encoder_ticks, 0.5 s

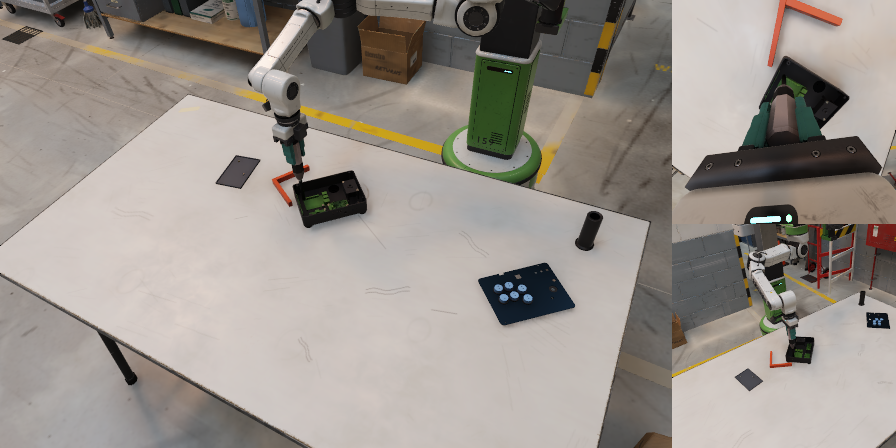R joints 81 97 -113 77 -77 70 89, 736 -369 955, 0 0 -100, -99 11 0, 33. Torso joints 456. Base. Camera 1657 374 1897, -57 -39 -73, -48 87 -9
2966,3150,764,2926,1167,2841,3060,33,456,0,0,2048

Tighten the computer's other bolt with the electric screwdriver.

2966,3140,758,2925,1160,2830,3061,0,455,0,0,2048
